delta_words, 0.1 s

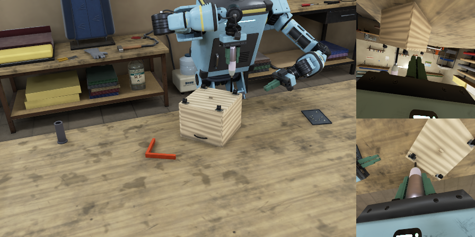R 220 534 1530, -1 100 -1, -95 -1 -31, 32. L 385 671 1518, -87 30 -38, 40 -2 -92, 2. Base. Camera 1622, -2 47 88, 100 5 0

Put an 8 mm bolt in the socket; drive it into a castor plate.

R right 1 down 3 tipaway 0 close 32 L left 18 up 13 near 6 tipnear 1 ccw 1 tipleft 5 close 2 B500500500
